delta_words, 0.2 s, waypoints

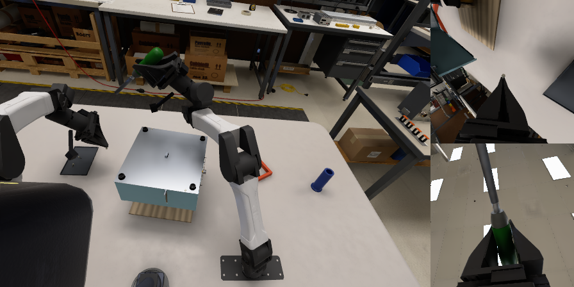R -187 305 594, -78 -63 -3, 1 3 -100, 29. L -335 610 548, 58 76 31, -80 59 6, 1. Camera 1497, 9 71 70, 99 -12 0

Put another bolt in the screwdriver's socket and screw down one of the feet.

R tipaway 0 close 10 L right 11 up 20 away 6 tipnear 6 ccw 10 tipright 8 close 1
